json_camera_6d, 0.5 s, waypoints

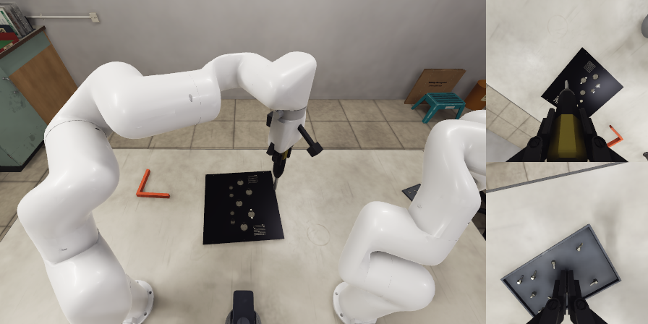R 723 145 904, 14 68 72, -20 73 -65, 2. L 113 -25 683, 0 66 75, -71 52 -47, 33. Camera 806, 0 -66 -75
{"right": {"position": [0.723, 0.145, 0.904], "rotation": [0.971, 0.052, -0.234, -0.197, 0.733, -0.651], "gripper": 0.002}, "left": {"position": [0.113, -0.025, 0.683], "rotation": [0.701, 0.535, -0.472, -0.713, 0.523, -0.467], "gripper": 0.033}}

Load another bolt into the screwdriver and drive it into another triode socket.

{"right": {"position": [0.701, 0.098, 0.855], "rotation": [0.989, 0.083, -0.121, -0.145, 0.702, -0.697], "gripper": 0.000}, "left": {"position": [0.113, -0.032, 0.676], "rotation": [0.701, 0.535, -0.472, -0.713, 0.523, -0.466], "gripper": 0.000}}
